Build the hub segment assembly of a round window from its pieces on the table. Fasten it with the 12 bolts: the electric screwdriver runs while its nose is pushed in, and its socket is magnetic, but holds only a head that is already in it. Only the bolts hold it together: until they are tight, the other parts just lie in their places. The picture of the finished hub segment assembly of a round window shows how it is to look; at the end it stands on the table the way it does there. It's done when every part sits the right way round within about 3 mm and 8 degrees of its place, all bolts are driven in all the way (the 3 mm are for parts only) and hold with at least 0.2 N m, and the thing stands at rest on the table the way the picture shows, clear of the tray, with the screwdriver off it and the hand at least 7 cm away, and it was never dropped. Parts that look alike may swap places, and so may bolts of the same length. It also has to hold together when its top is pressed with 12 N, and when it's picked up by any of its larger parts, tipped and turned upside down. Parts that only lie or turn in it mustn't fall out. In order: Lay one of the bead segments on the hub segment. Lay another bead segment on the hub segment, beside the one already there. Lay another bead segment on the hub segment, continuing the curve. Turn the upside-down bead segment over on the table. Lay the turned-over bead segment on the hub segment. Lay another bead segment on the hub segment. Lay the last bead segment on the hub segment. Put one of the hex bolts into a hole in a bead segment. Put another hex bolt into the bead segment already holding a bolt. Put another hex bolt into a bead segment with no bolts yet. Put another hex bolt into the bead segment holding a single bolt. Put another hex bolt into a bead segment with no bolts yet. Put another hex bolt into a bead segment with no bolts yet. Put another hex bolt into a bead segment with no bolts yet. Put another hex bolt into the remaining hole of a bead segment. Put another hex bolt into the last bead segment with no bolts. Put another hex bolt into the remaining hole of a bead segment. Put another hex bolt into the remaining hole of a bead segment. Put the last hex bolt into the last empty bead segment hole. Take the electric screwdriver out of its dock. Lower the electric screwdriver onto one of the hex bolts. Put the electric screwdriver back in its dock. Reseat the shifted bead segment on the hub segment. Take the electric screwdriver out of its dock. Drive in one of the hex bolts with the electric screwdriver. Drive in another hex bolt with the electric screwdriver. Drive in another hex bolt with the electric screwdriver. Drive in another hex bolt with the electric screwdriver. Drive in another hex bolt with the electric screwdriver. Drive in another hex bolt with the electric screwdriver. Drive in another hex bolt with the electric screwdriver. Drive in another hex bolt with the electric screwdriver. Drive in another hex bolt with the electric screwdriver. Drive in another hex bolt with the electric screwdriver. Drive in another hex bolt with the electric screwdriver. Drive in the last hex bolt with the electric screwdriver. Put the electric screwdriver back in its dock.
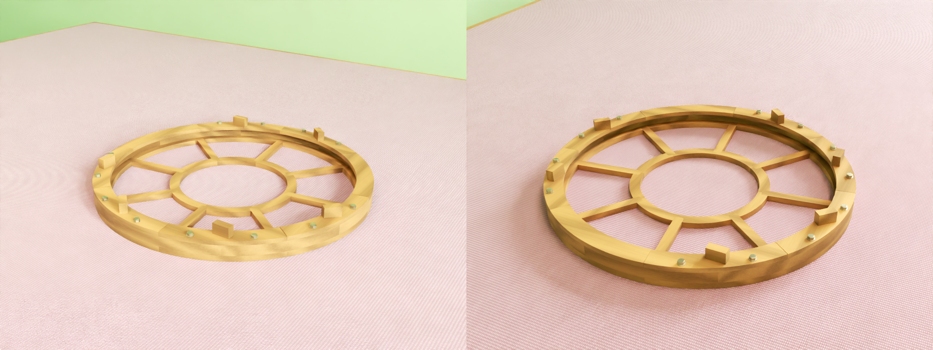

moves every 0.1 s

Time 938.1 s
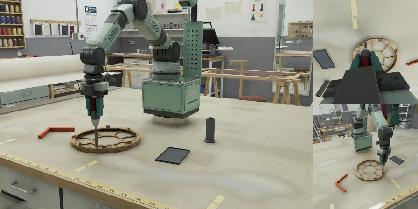C512 R439576549500600500406500534032e474471606

R501505501
hold
hold
R500504501
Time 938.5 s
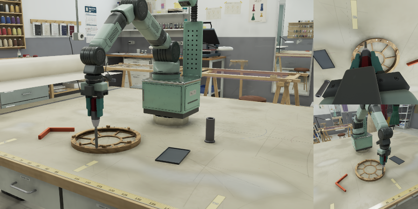C512 R439577549499600500406500534032e475471606

hold
hold
R501505501
hold
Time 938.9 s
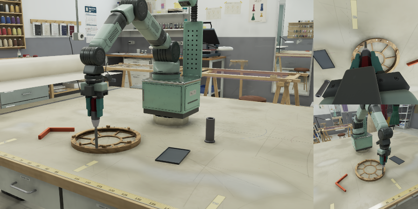C512 R439577549500600500406500535032e475471606

hold
R500504501
hold
hold
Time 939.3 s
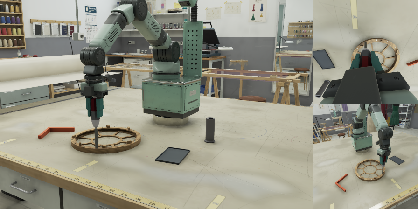C512 R439577549500600500406500534032e474471606

R500505501
hold
hold
hold
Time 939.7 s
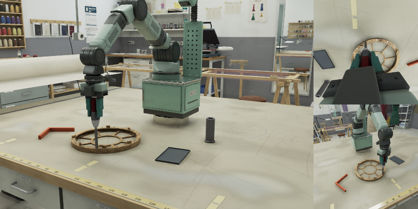C512 R439577549500600500406500534032e474471605

hold
hold
hold
hold
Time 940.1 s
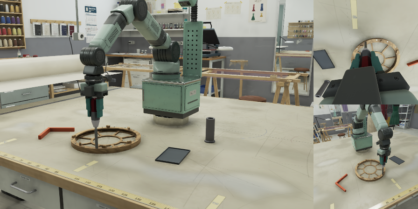C512 R439577549500600500406500534032e474471605

hold
R500505501
hold
hold
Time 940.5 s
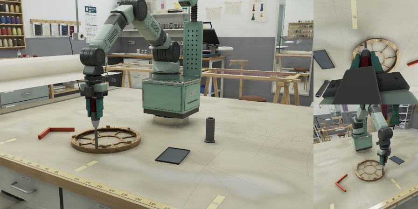C512 R439577549500600500406500534032e474472605

hold
hold
hold
R500504501500501500500
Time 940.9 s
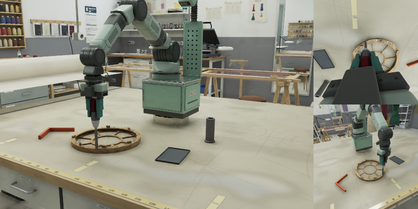C512 R439577549500600500406500534032e474472605

hold
hold
hold
hold
hold
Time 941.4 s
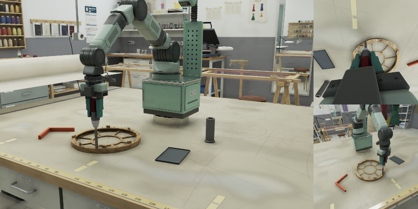C512 R439577549500600500406500535032e474472605

hold
hold
hold
hold
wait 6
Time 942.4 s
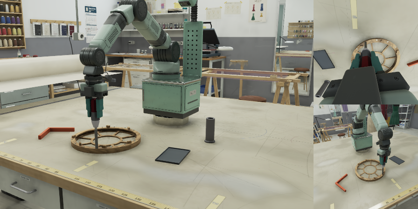C512 R439577549500600500406500535032e474472605

hold
hold
hold
hold
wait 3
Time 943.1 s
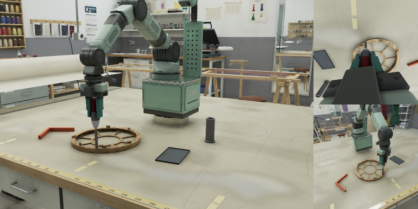C512 R439577549500600500406500535032e474472605

hold
hold
hold
hold
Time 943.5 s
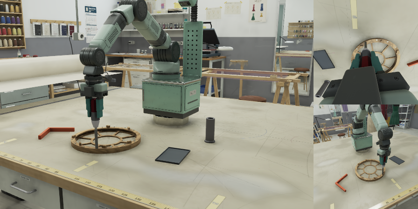C512 R439577549500600500406500535032e474472605

hold
hold
hold
hold
hold
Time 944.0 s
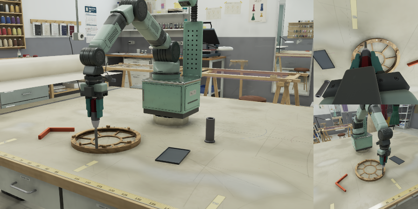C512 R439577549500600500406500535032e474472605

hold
hold
hold
hold
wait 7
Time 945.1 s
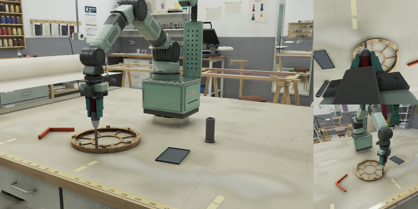C512 R439577549500600500406500535032e474472605

hold
hold
hold
hold
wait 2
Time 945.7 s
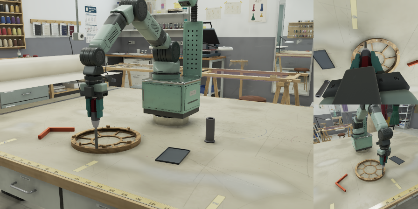C512 R439577549500600500406500535032e474472605

hold
hold
hold
hold
hold
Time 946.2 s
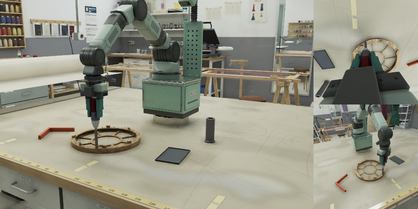C512 R439577549500600500406500535032e474472605

hold
hold
hold
R500502501
R501500501
